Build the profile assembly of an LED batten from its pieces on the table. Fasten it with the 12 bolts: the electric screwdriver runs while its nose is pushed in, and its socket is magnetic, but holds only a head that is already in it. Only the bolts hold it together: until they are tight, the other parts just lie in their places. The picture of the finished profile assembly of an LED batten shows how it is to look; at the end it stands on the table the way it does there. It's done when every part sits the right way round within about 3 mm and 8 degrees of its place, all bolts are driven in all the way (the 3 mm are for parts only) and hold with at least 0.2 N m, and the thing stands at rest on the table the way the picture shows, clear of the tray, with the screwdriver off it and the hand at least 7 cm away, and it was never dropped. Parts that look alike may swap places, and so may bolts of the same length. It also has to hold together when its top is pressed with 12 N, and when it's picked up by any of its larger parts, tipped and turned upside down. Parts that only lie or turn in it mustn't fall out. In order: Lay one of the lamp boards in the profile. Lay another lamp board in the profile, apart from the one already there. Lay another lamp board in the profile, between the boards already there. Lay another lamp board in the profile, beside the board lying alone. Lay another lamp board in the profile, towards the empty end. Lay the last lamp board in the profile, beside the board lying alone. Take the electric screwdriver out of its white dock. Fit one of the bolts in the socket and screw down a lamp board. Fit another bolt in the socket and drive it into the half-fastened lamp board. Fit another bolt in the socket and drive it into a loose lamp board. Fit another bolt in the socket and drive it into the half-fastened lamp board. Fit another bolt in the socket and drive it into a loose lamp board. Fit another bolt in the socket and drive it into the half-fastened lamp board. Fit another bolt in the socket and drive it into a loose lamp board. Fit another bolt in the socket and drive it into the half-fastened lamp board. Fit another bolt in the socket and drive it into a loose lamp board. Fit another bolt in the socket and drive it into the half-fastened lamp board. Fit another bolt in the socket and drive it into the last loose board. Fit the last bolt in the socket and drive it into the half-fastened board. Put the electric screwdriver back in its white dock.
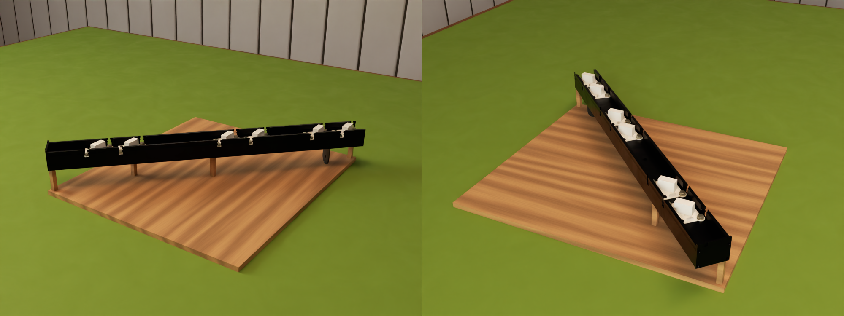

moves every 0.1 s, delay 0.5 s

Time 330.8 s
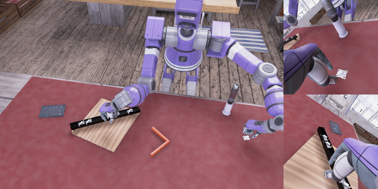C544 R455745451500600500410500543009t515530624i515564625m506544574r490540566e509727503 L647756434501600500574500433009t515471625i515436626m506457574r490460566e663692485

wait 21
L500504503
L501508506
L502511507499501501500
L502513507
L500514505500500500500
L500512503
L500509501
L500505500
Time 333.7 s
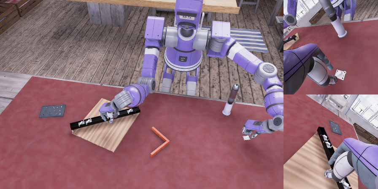C544 R455745451500600500410500543009t515530624i515564625m506544574r490540566e509727503 L647758436500600500574500433009t515471625i515436626m506457574r490460566e664693486

hold
L500501500
Lt500497500i501503500
Lt500494500i501505500
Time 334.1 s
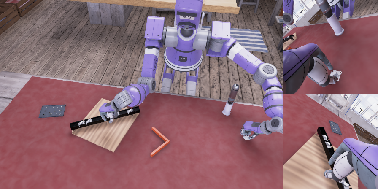C544 R455745451500600500410500543009t515530624i515564625m506544574r490540566e509727503 L648764438500600500574500432009t515471625i515436626m506457574r490460566e666695487

Li501506500
Lt500495500i500505500
Lt499495500i500505500
Lt500499500i501506500
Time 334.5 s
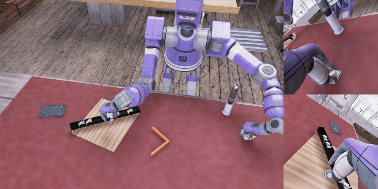C544 R455745451500600500410500543009t515530624i515564625m506544574r490540566e509727503 L648765438500600500574500432009t515471625i515436626m506457574r490460566e665696487

Li501506499
Lt501495498i501504498
Lt501489497i501507497m500500497r500500497
Li501506498
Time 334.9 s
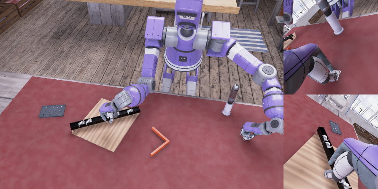C544 R455745451500600500410500543009t515530624i515564625m506544574r490540566e509727503 L648765438500600500574500432001t515465625i516442626m506457574r490460566e665696487

Lm500500497r500500497
Lt501492497m500500497r500500497
Li501508497m500500497
Lm500500497r500500497
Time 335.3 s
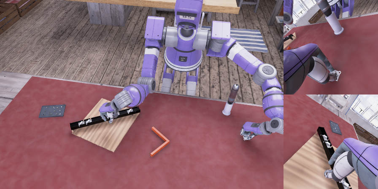C544 R455745451500600500410500543009t515530624i515564625m506544574r490540566e509727503 L648765438500600500574500432000t515465625i517445626m506457574r490460566e665696487

Lt501492498i501507497m500500497r500499497
Lm500500497
Lm500500497
Lm500499498r500499499
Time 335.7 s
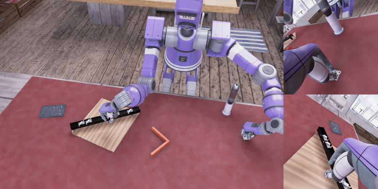C544 R455745451500600500410500543009t515530624i515564625m506544574r490540566e509727503 L648765438500600500574500432000t515463624i517445626m506456570r490460561e665696487

hold
Lr500499499
hold
hold
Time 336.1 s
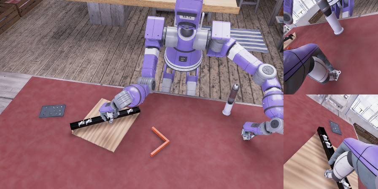C544 R455745451500600500410500543009t515530624i515564625m506544574r490540566e509727503 L648765438500600500574500432000t515463624i516445625m506456566r490459558e665696487

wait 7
L500499500
L500496500
L500493500
L501489500500499500500t502492498
L501482500500496500500
L501475500500491500500
L500470501500488500500e515484511
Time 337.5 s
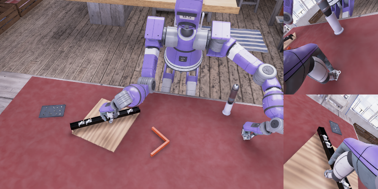C544 R455745451500600500410500543009t515530624i515564625m506544574r490540566e509727503 L648764438500600500574500432000t515463624i516445625m506455565r490458557e665696487

L498467503500486501500
L496464507500484501500
L494461512500483500500
L493461516501483500500
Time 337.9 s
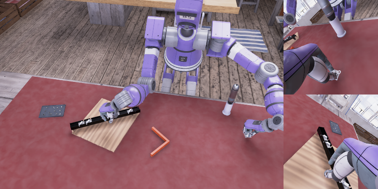C544 R455745451500600500410500543009t515530624i515564625m506544574r490540566e509727503 L648758438500600500577500436000t516463625i516445625m506455565r490458557e667694488

L491461519501482501500
L492468517500485501500
L495477512500489501500
L498487506501494501500
